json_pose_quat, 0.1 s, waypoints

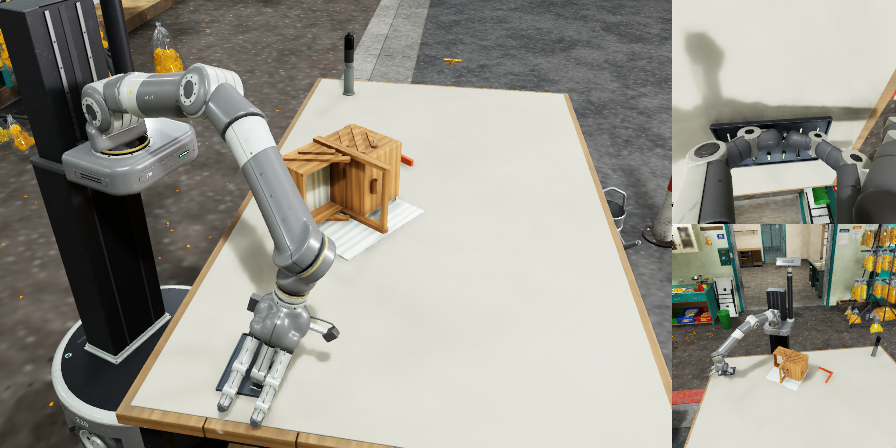R 672 -301 9, -25 -15 -96, 22 -97 10, 6, tips 0 -16 158, 30 124 157, 0 13 160, -30 125 157. Base. Camera 1168 -934 855, -40 73 -55, 88 48 0
{"arm": {"position": [0.672, -0.301, 0.009], "rotation": [0.065, 0.984, 0.105, -0.131], "gripper": 0.006, "thumb": [0.000, -0.016, 0.158], "index": [0.030, 0.124, 0.157], "middle": [0.000, 0.013, 0.160], "ring": [-0.030, 0.125, 0.157]}, "base": [0.000, 0.000, 0.000]}

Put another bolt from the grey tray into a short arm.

{"arm": {"position": [0.671, -0.296, 0.009], "rotation": [0.065, 0.984, 0.103, -0.132], "gripper": 0.007, "thumb": [0.000, -0.018, 0.159], "ring": [-0.030, 0.125, 0.156]}}
